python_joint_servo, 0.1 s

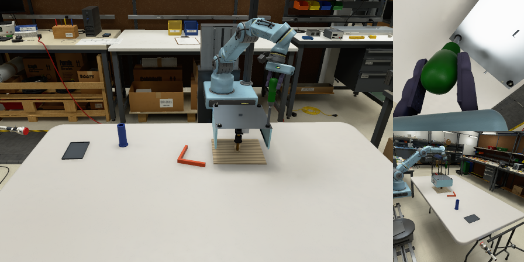R joints -13 47 1 42 -46 94 -153, 741 101 386, 29 -24 -93, -65 -76 -1, 34. Torso joints 514. Base. Camera 1881 -244 811, -87 4 -49, 4 100 1
arm.servo_j([-0.225, 0.812, 0.012, 0.732, -0.806, 1.641, -2.662])
arm.gripper.move(0.034)
torso.move(0.514)
base.move(0.000, 0.000, 0.000)

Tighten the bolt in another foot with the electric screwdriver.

arm.servo_j([-0.225, 0.818, 0.010, 0.734, -0.808, 1.639, -2.663])
arm.gripper.move(0.000)
